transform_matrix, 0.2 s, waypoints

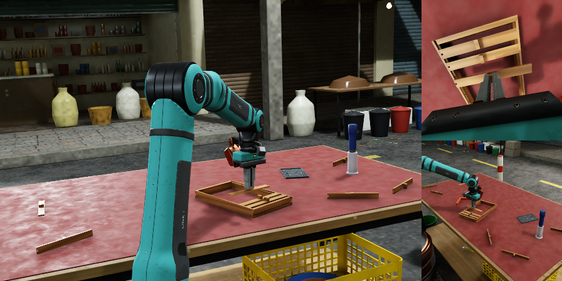R 477 -551 72, 0 4 -100, -10 99 4, 7. Base. Camera -815 353 532, 85 -50 -19, -51 -86 -5
matrix: -0.995 -0.104 -0.001 0.477 -0.103 0.994 0.039 -0.551 -0.003 0.039 -0.999 0.072; gripper: 0.007
base: 0.000 0.000 0.000

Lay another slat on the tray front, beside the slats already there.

matrix: -0.991 -0.136 -0.013 0.470 -0.137 0.990 0.041 -0.563 0.007 0.042 -0.999 0.058; gripper: 0.000
